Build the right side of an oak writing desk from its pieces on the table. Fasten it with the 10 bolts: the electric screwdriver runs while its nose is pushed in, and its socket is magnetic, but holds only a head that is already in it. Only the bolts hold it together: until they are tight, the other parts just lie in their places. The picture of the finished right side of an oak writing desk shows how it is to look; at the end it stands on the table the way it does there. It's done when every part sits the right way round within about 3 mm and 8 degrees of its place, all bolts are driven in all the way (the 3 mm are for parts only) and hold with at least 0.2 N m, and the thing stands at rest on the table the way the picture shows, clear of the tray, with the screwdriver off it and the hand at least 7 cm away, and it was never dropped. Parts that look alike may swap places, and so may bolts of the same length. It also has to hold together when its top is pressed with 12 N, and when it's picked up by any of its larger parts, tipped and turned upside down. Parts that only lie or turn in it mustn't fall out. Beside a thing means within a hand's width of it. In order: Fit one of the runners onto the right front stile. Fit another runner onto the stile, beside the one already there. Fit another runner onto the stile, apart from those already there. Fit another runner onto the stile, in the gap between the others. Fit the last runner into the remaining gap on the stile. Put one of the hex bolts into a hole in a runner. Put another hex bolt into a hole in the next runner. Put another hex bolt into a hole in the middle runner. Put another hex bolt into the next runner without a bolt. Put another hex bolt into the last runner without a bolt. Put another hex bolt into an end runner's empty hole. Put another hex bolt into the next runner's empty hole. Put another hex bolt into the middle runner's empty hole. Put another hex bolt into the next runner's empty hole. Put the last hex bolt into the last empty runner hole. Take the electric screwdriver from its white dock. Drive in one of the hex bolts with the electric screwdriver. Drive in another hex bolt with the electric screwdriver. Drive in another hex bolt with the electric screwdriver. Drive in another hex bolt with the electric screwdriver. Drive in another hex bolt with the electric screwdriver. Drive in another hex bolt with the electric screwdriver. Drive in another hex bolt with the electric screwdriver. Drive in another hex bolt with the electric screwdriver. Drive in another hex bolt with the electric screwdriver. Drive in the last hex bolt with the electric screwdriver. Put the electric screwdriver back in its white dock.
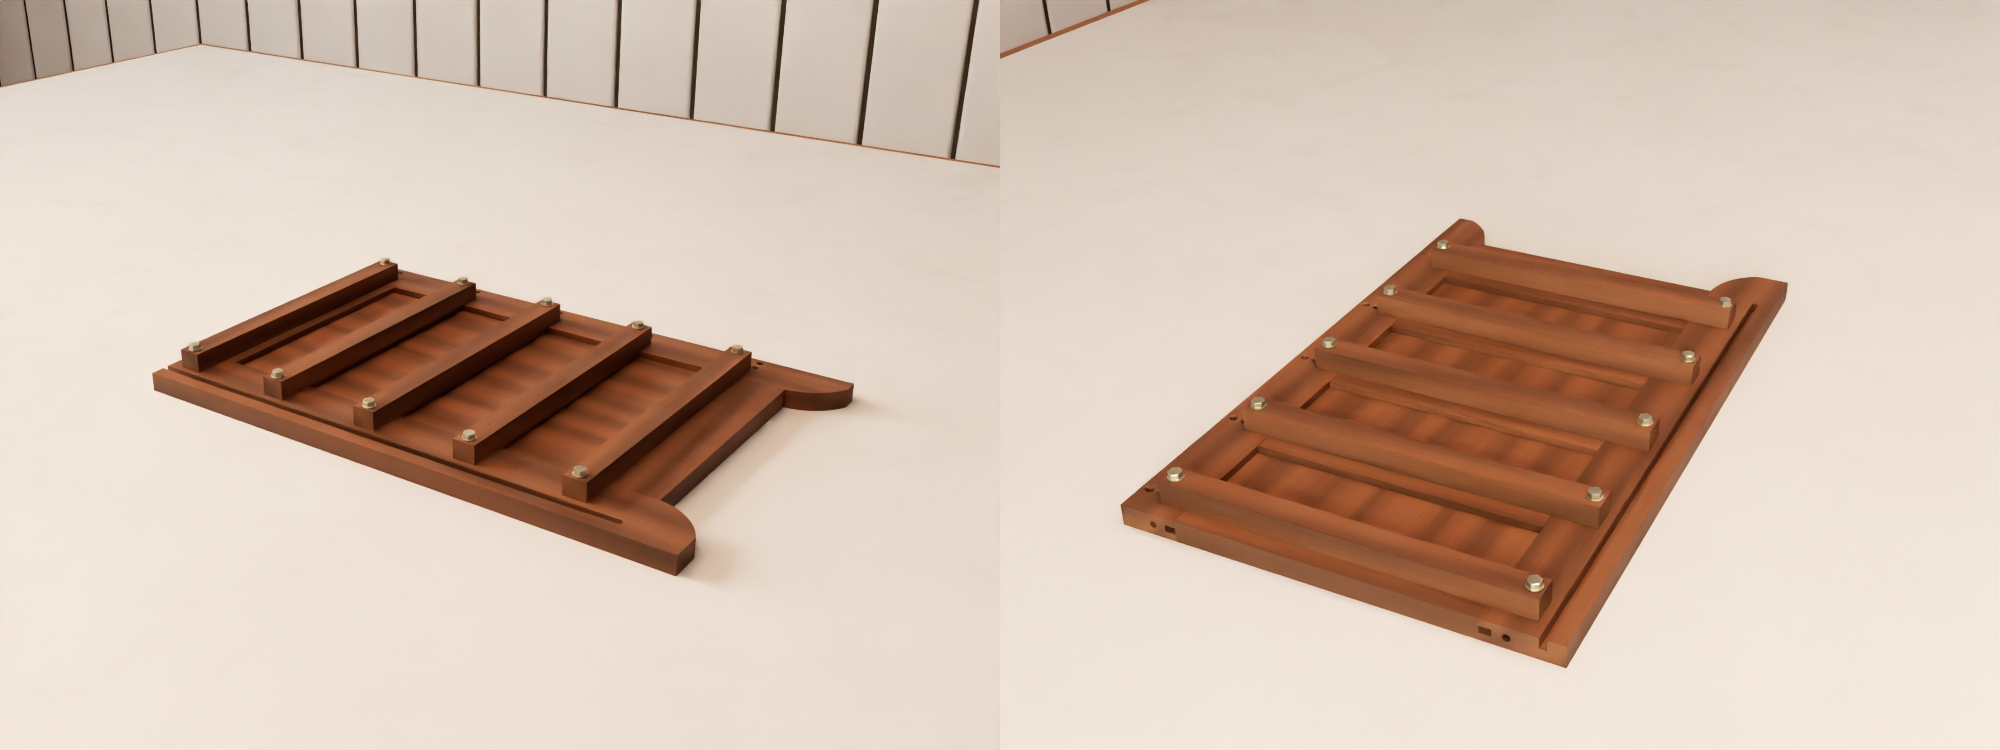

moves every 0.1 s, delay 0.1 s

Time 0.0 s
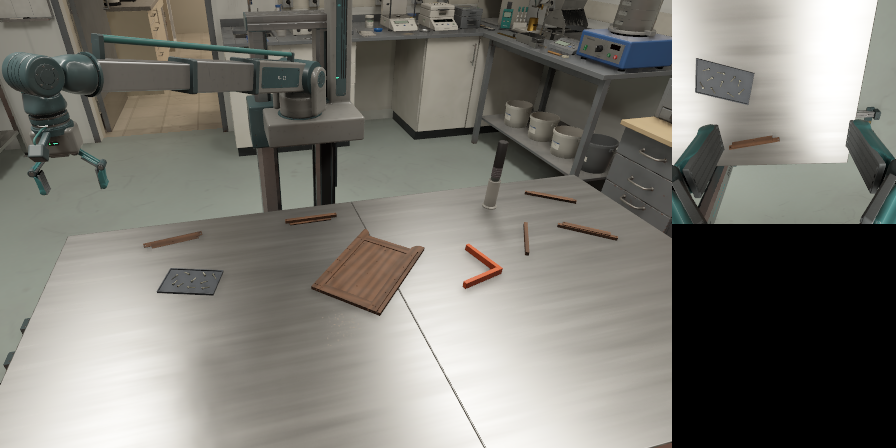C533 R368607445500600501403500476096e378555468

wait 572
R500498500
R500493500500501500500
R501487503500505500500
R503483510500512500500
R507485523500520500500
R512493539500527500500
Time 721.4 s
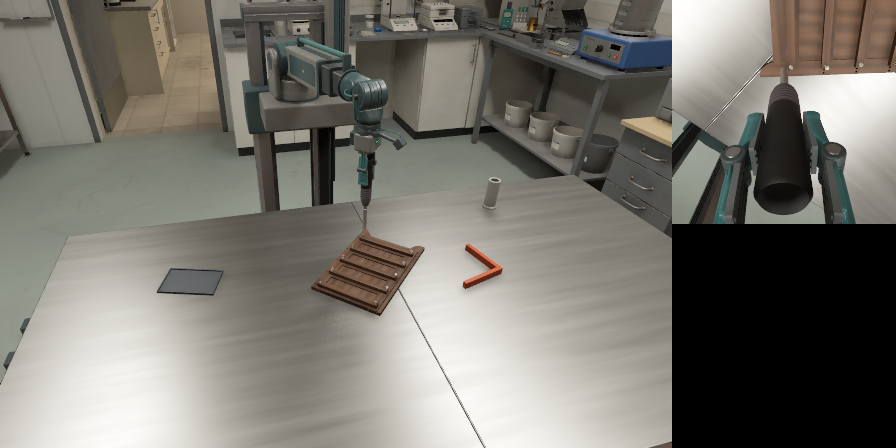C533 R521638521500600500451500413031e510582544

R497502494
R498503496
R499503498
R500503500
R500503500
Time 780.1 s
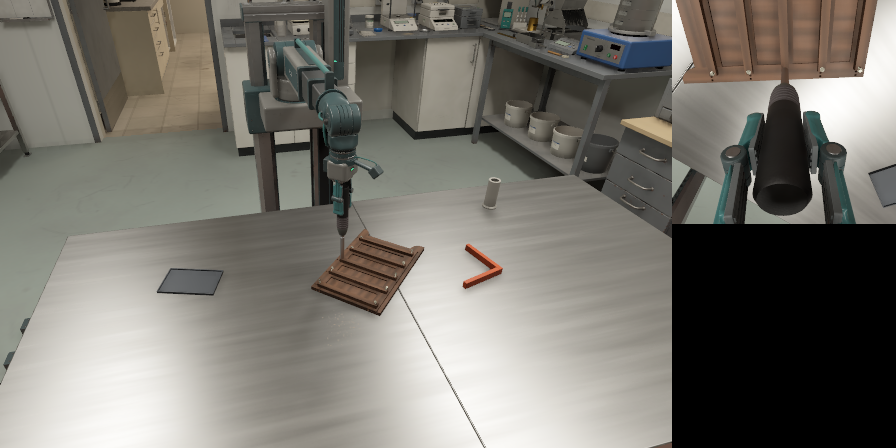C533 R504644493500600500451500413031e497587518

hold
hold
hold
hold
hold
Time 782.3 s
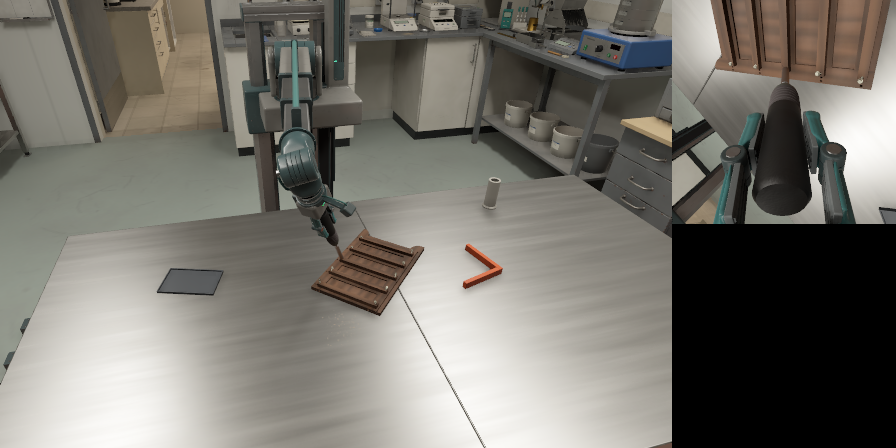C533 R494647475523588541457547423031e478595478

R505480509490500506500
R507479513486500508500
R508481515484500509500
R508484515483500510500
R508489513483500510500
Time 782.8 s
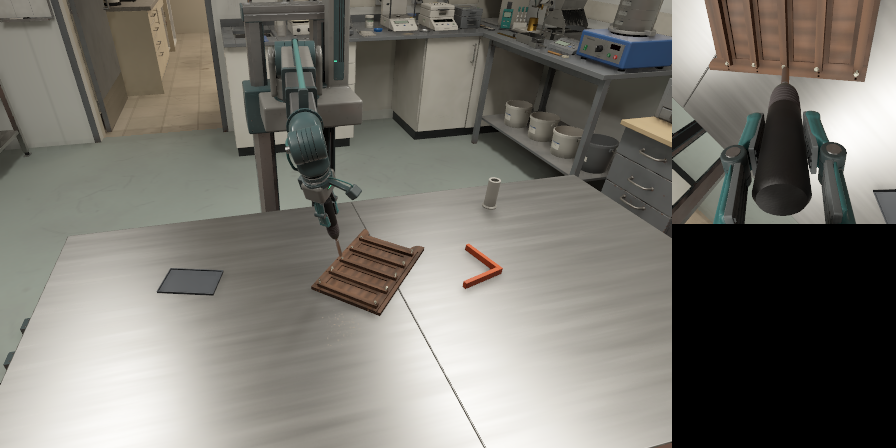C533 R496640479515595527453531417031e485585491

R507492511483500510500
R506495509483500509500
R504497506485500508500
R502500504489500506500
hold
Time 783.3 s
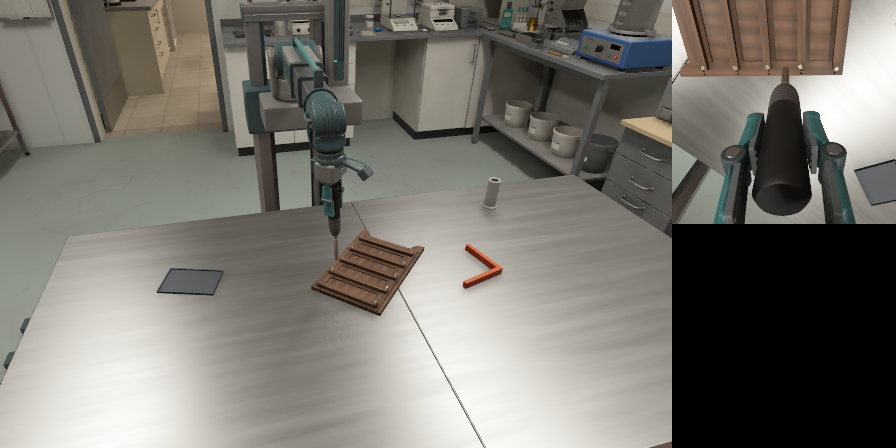C533 R499638483503600504451505413031e492582507

R500501500497500502500
hold
hold
hold
hold
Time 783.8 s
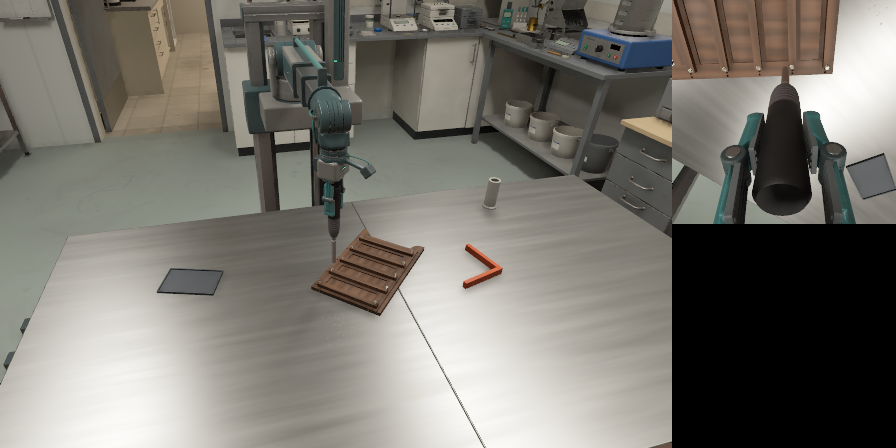C533 R499639483500600500451500413031e493582508

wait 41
R499499497
R499499494
R498500493
R498500493
R498501495
R498502497
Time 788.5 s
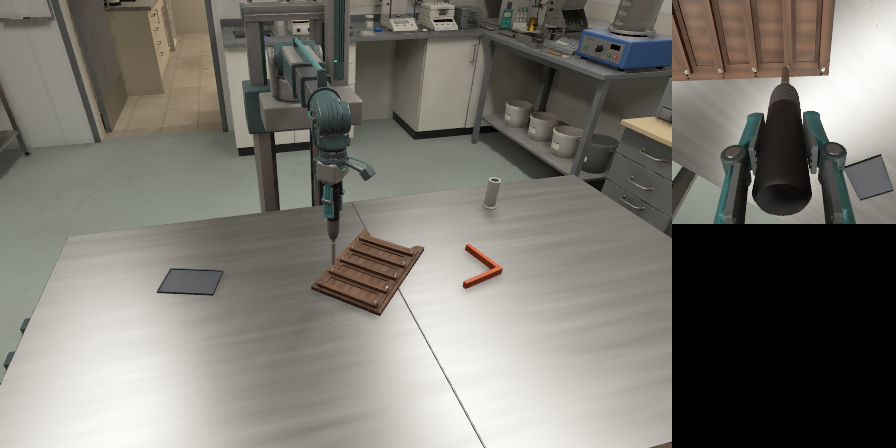C533 R498639481500600500451500413031e493583506

R499503499
R500503500
R500502501
R500502500
R500502500
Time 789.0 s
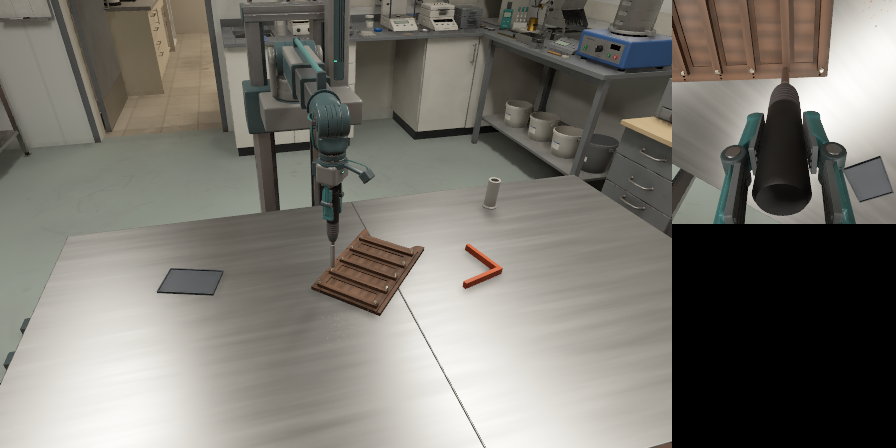C533 R498640481500600500451500413031e492584506

R500502500
hold
R499501500
R499500500
hold
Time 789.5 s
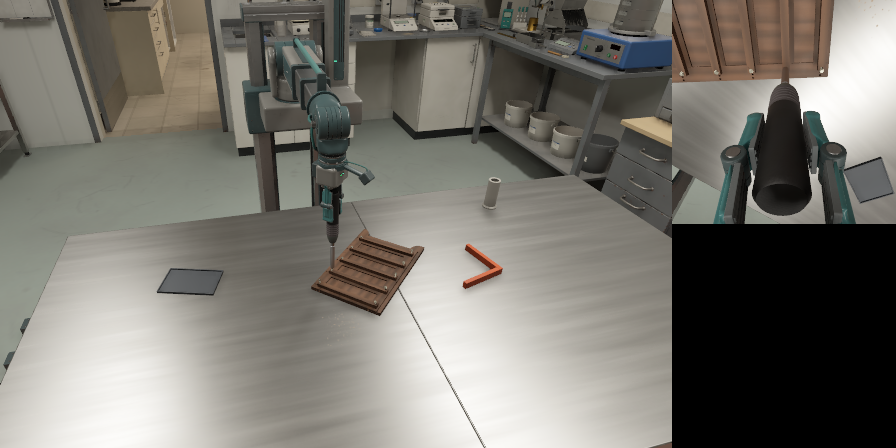C533 R498641480500600500451500413031e492584506

R499500500
R499500500
R498500500
hold
R498501500
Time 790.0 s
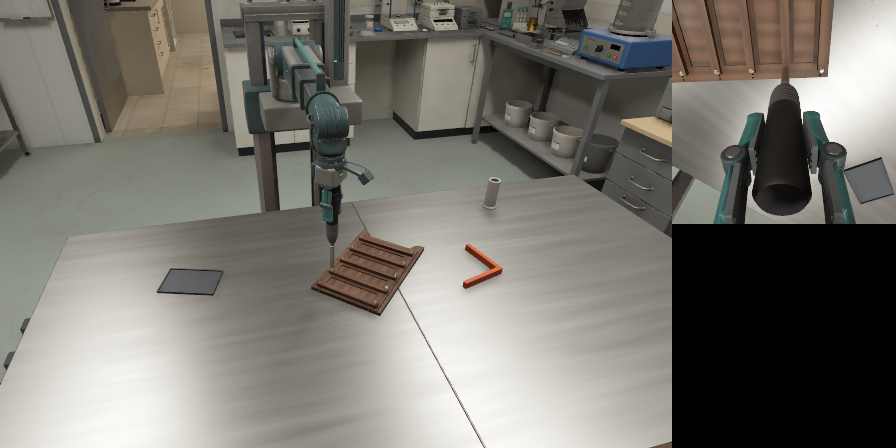C533 R497641480500600500451501413031e492584506

hold
hold
R500502500
hold
hold
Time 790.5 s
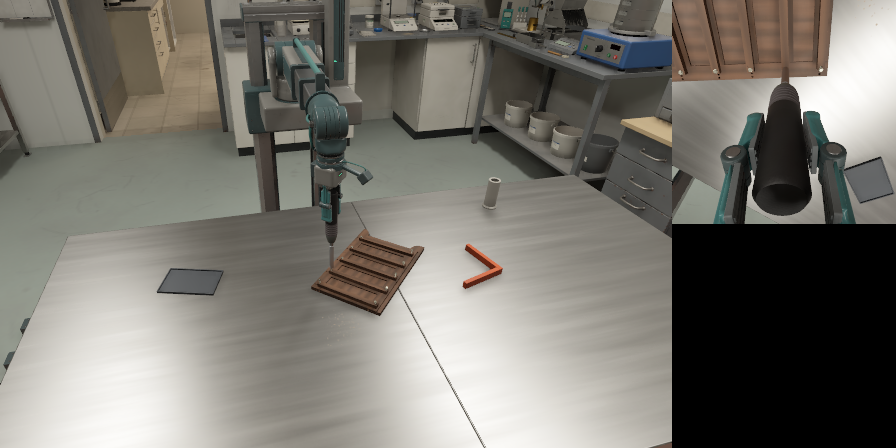C533 R497641481500600500451500413031e492585506

R500502500
hold
hold
hold
hold
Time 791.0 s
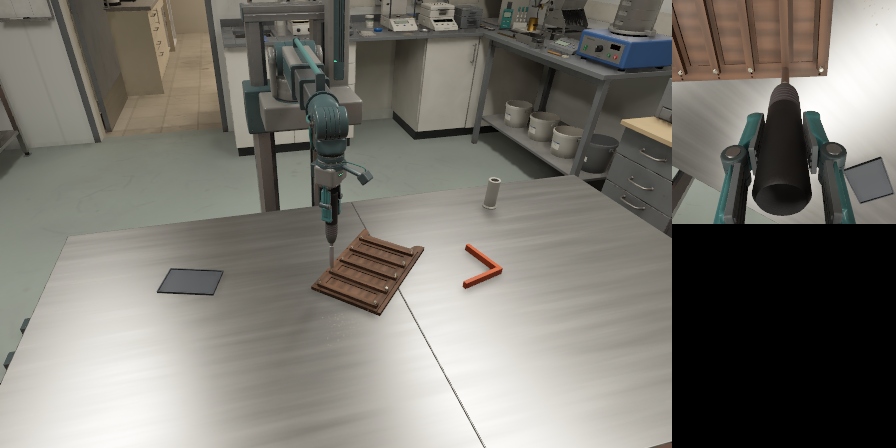C533 R497641481500600500451500413031e492585506

hold
hold
hold
R500503500
R500504500
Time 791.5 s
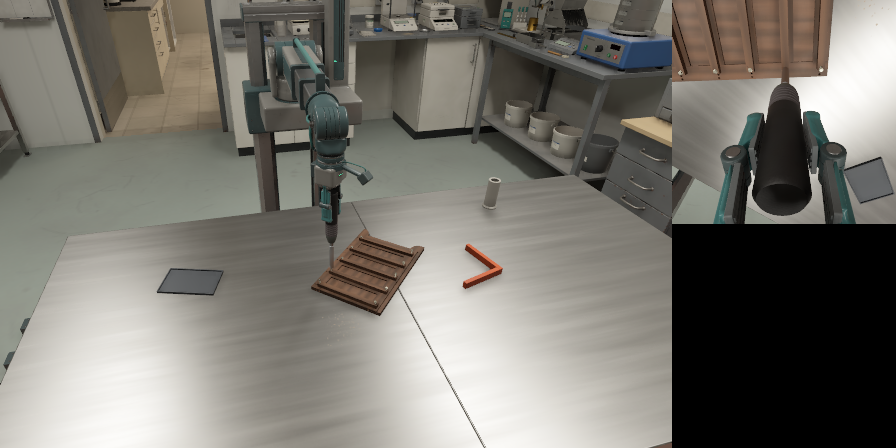C533 R497641481500600500451500413031e492585506

R500505500
R500505500
hold
hold
hold
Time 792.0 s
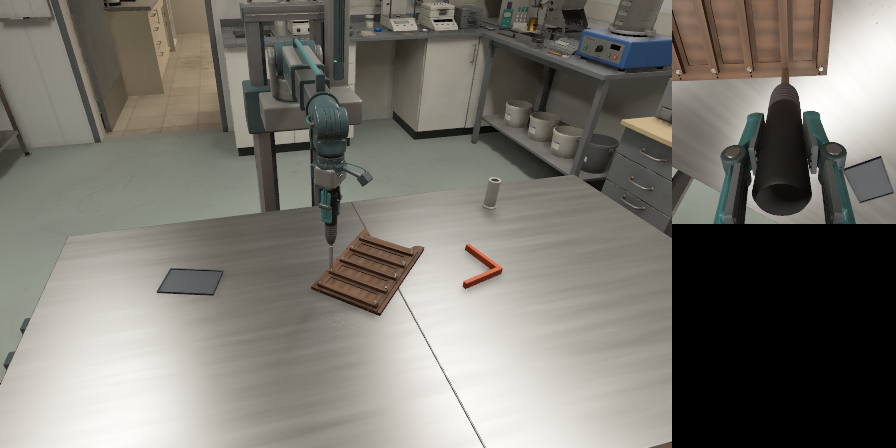C533 R497642481500600500451500413031e492585506

hold
hold
hold
hold
hold
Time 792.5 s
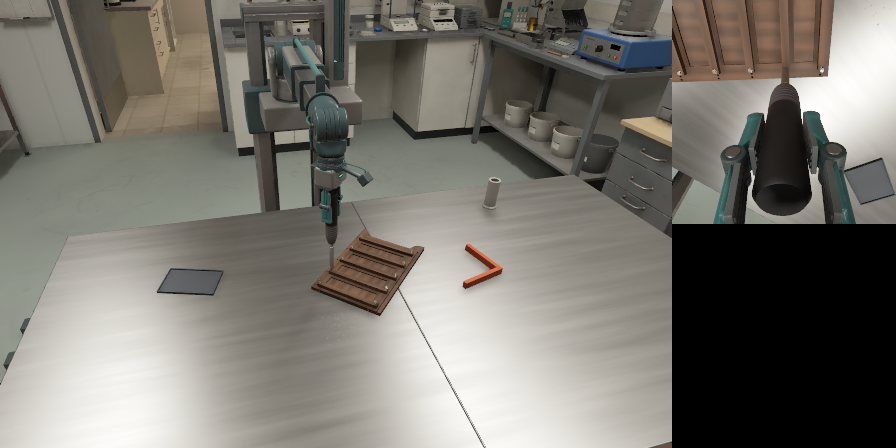C533 R497642481500600500451500413031e492585506

hold
hold
hold
hold
hold
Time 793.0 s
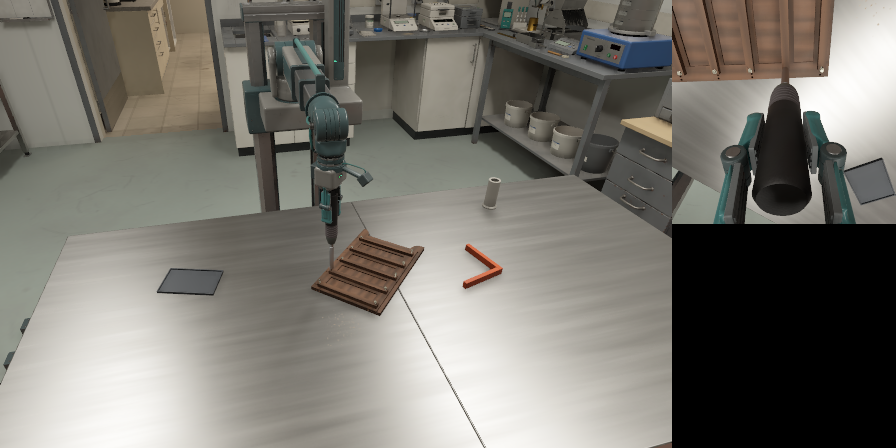C533 R497642481500600500451500413031e492585506

R500503500
hold
hold
R500503499
hold
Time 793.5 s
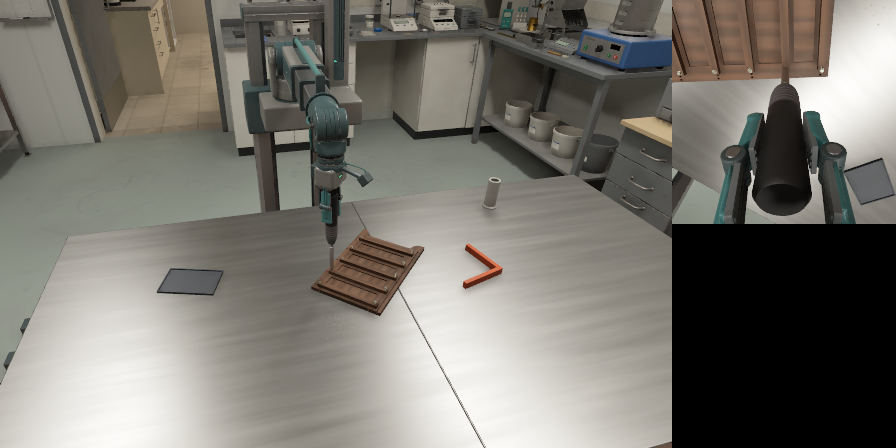C533 R497642481500600500451500413031e492586506

hold
R500503500
R500504500
hold
hold
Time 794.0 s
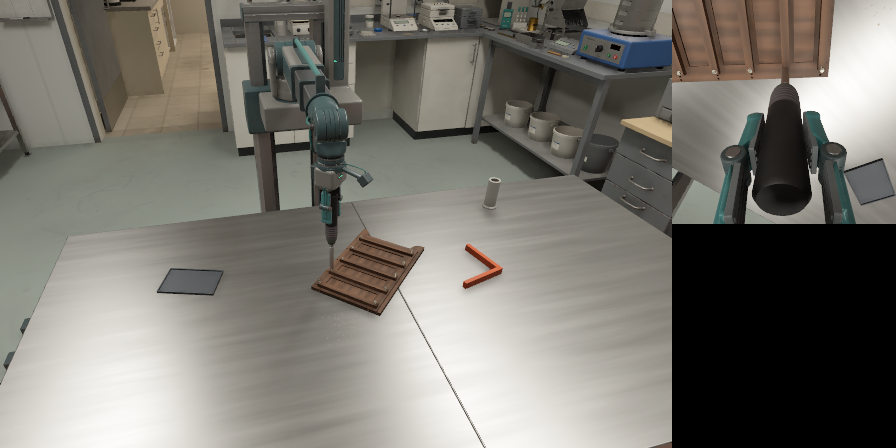C533 R497643481500600500451500413031e492586506

R499503500
hold
R499504499
hold
R500504499
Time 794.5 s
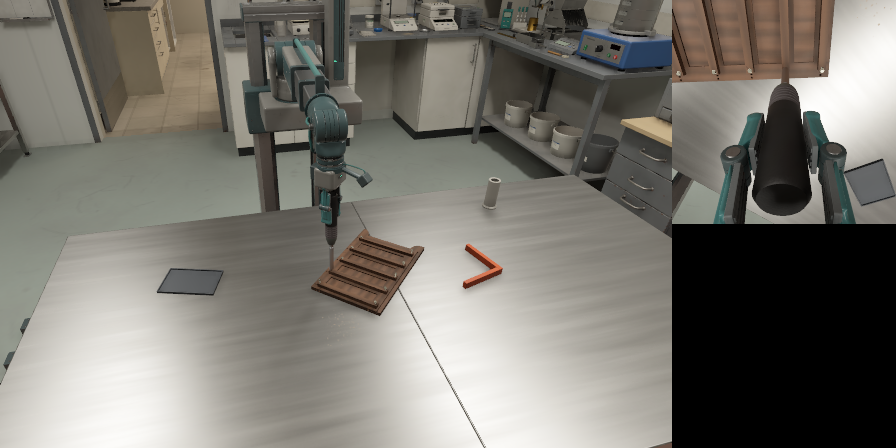C533 R497643481500600500451501413031e491586506

hold
hold
hold
hold
R500503500
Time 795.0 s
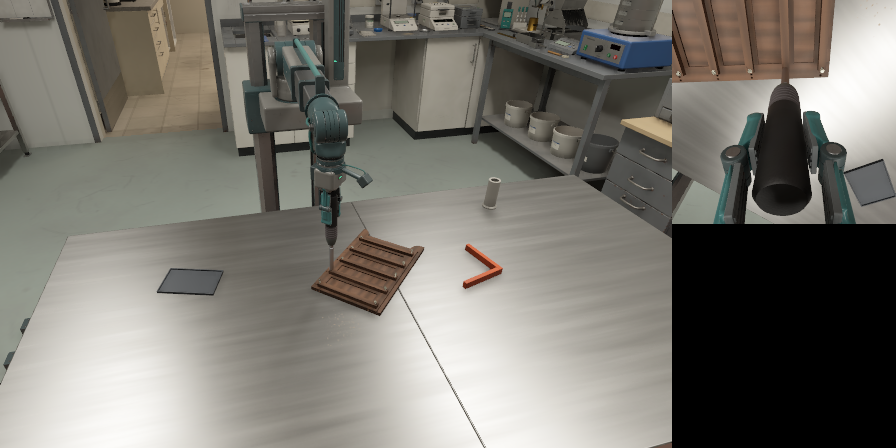C533 R497643481500600501451501413031e491586505

R500504500
hold
R500504500
hold
R501504500
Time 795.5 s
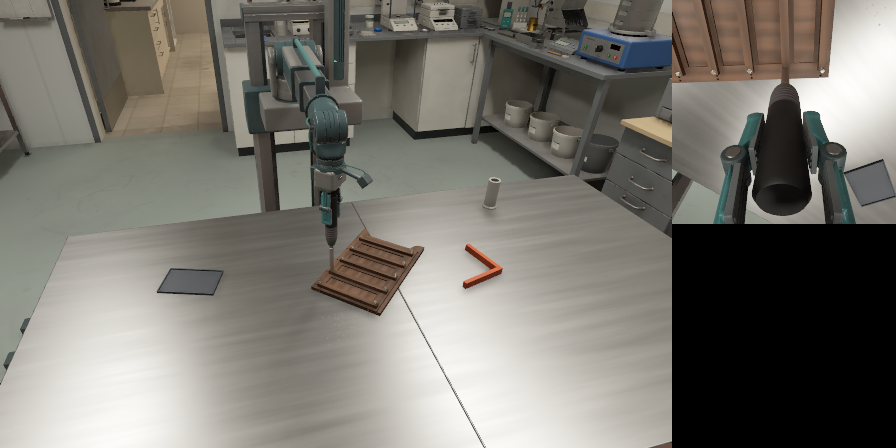C533 R497643481500600500451500413031e491586506

hold
hold
hold
hold
R500503499
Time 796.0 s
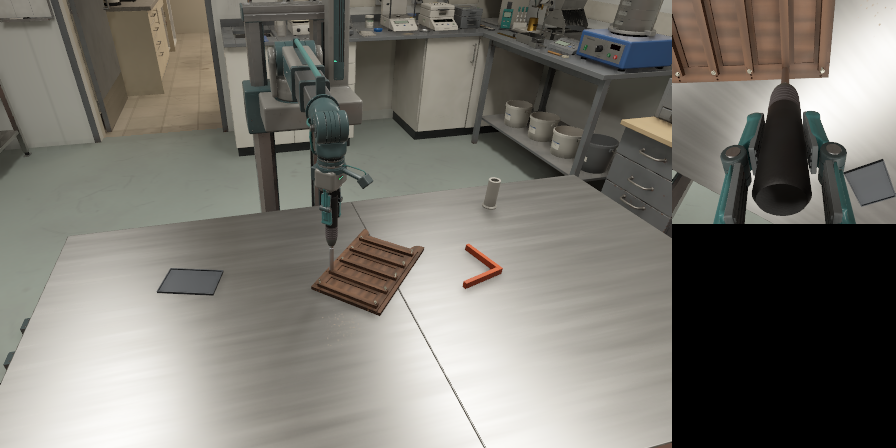C533 R497644481500600500451500413031e492587506

hold
R500504499
hold
hold
hold
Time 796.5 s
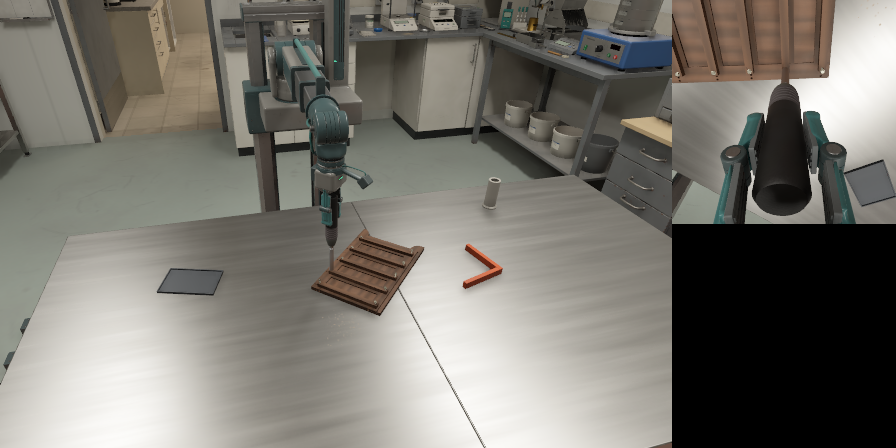C533 R497644481500600501451500413031e492587505

hold
hold
hold
hold
hold
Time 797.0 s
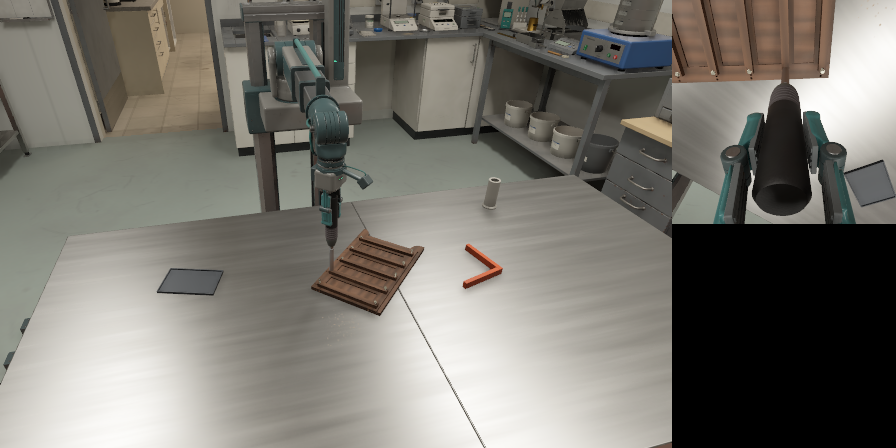C533 R497644480500600501452500412031e492587505

R501504500
hold
R500505500
hold
hold
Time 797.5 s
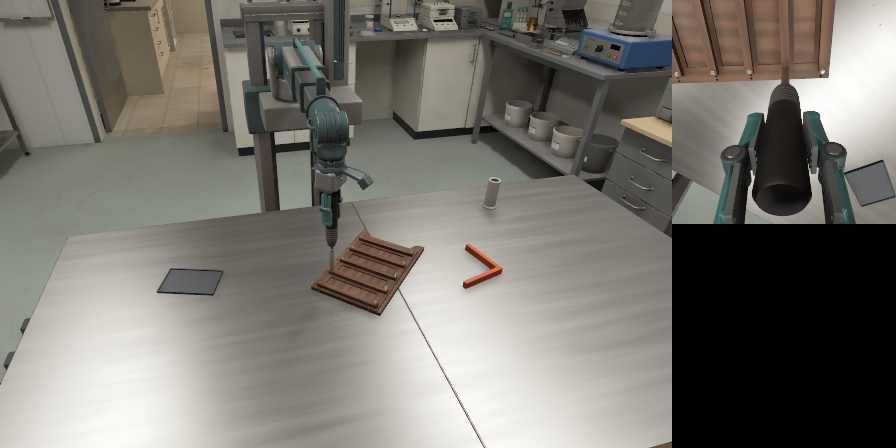C533 R497644481500600500451500413031e492587505

R500504500
hold
hold
hold
R501505500
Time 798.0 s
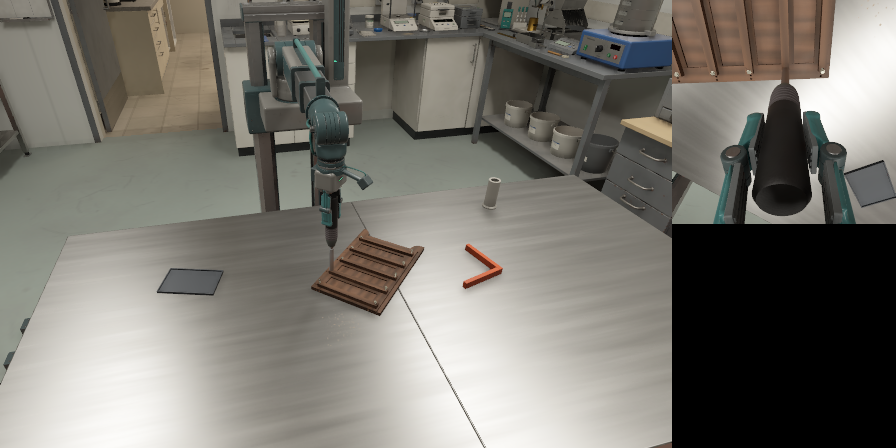C533 R497644481500600500451500413031e492587506

hold
hold
hold
hold
hold
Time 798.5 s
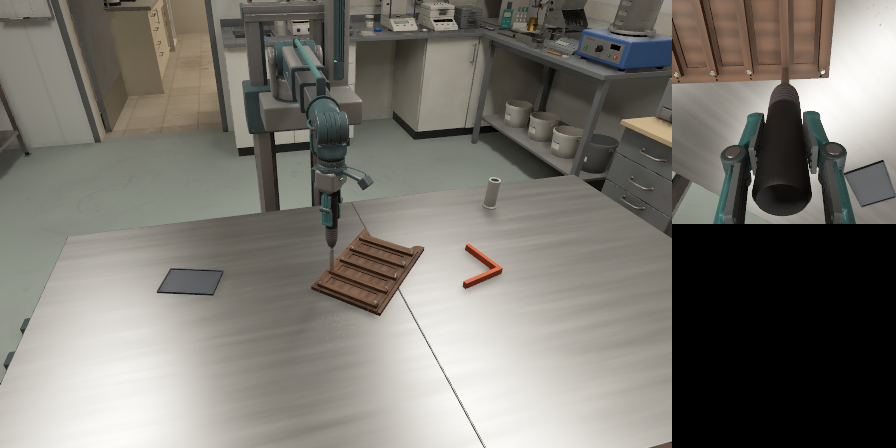C533 R497644481500600500451500413031e492587506

hold
hold
hold
hold
hold
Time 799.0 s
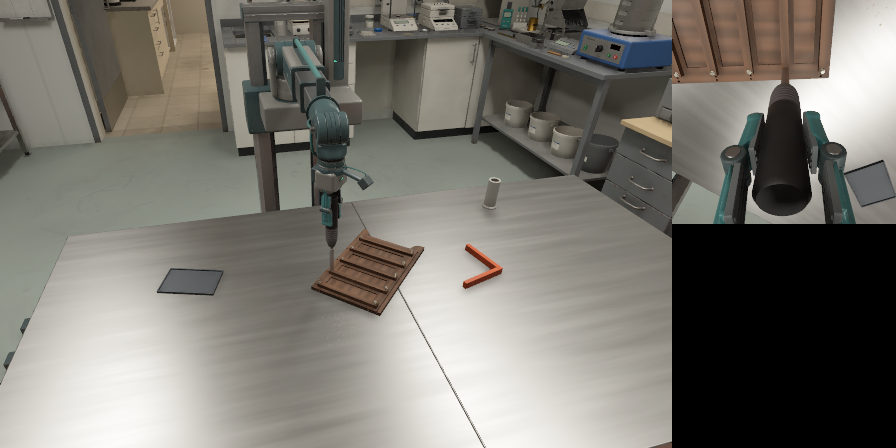C533 R497644481500600500451500413031e492587506

hold
hold
hold
hold
hold
hold
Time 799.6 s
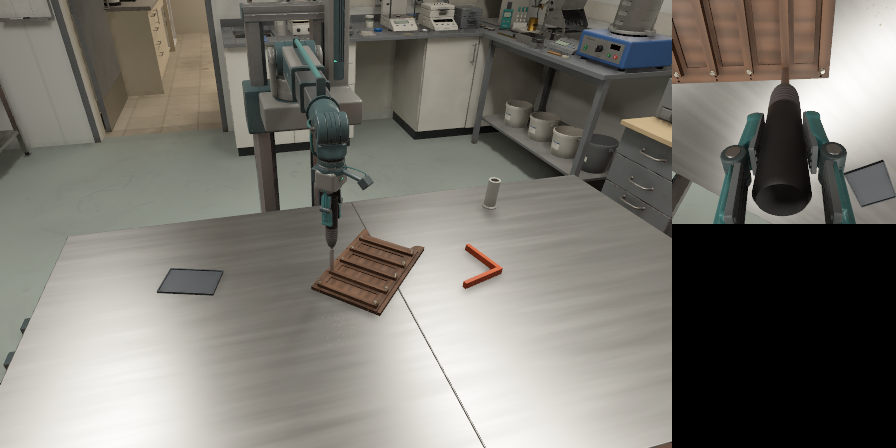C533 R497644481500600500451500413031e492587506

hold
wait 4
R500503499501500499500
R498500496502500498500
R496498491505500497500
R492499484509500494500
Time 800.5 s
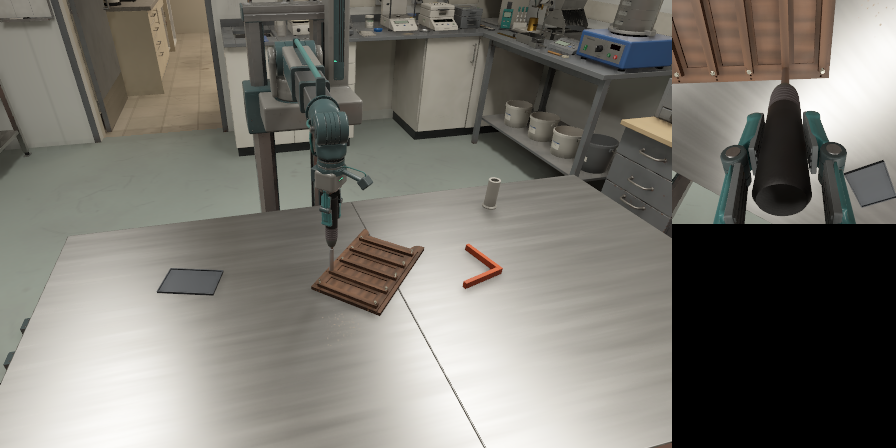C533 R497644480501600501451501413031e491587504

R489502478514500492500
R486504473517500490500
R485506470519500489500
R484509470519500488500
R484510471519500489500
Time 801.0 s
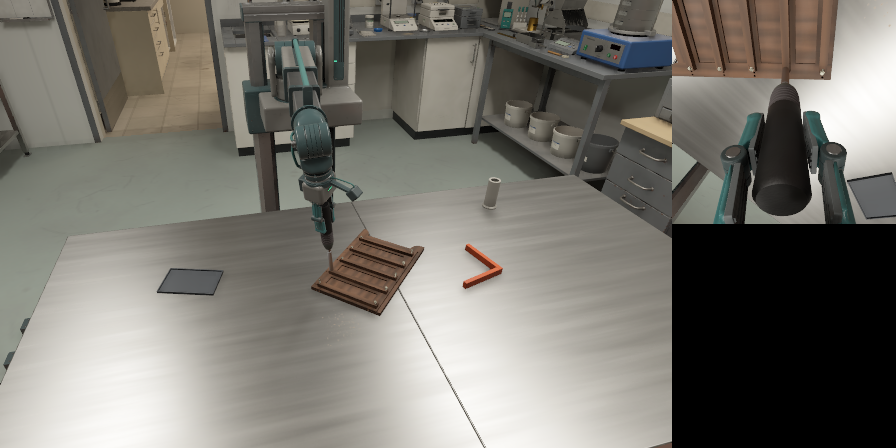C533 R492644471512597522453525416031e481590481

R486510475517500490500
R488508480513500492500
R492504488508500494500
R496498494503500497500
R500491499499500500500
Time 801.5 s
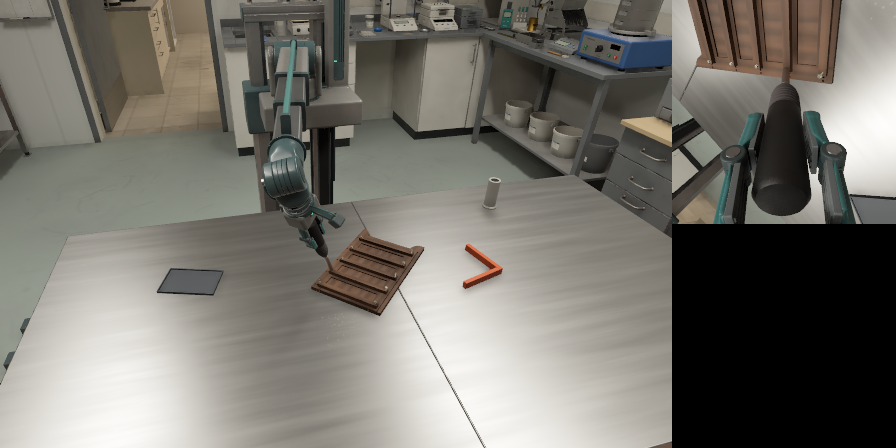C533 R487648463523588541457547423031e472596465

R502486504495500503500
R505482510490500506500
R507481513486500508500
R508482515484500509500
R507484514483500510500
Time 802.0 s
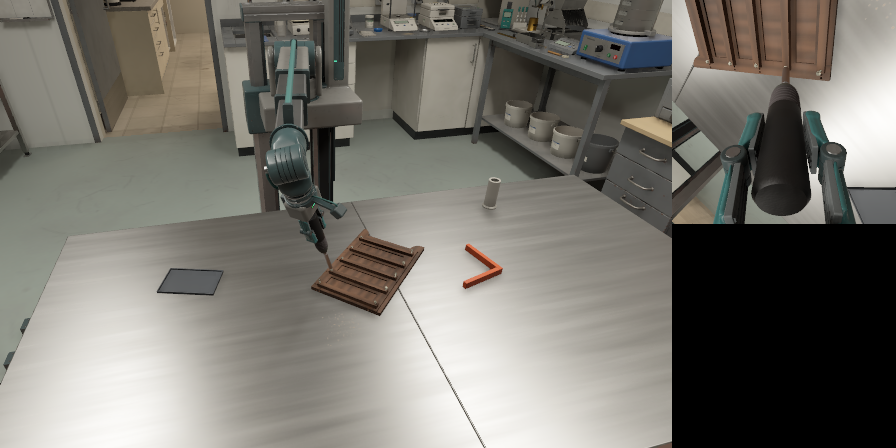C533 R489642465518593531455536419031e477588475

R507488514482500510500
R506491513482500510500
R505494510483500509500
R504497507485500508500
R502500504489500506500
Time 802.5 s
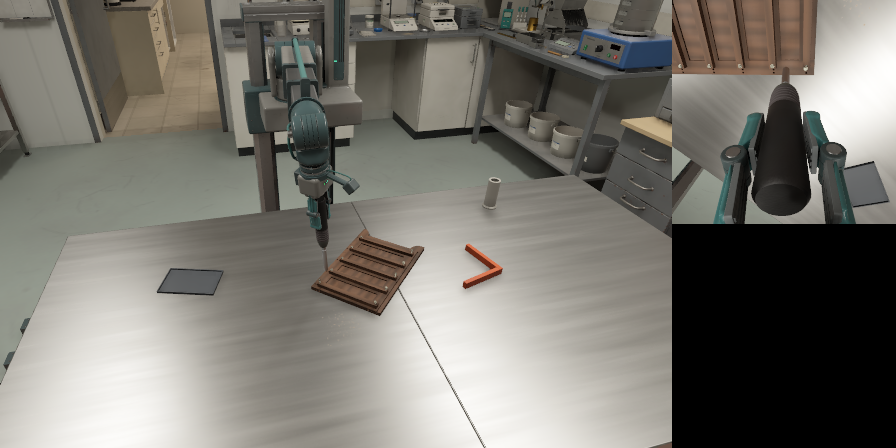C533 R491638470504600508451509413031e485582492

hold
hold
hold
hold
hold
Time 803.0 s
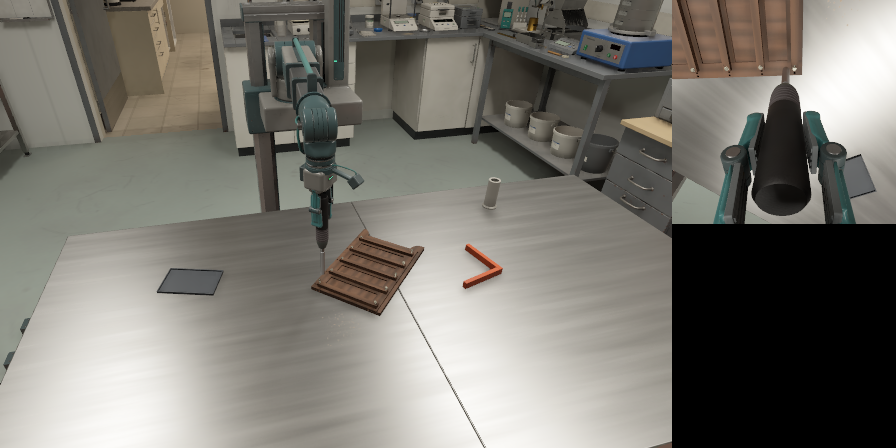C533 R492639471500600501451501413031e487582496

R500499500
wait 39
R499499498
R497499496
R495499494
R493499493
R494500494
R496501496
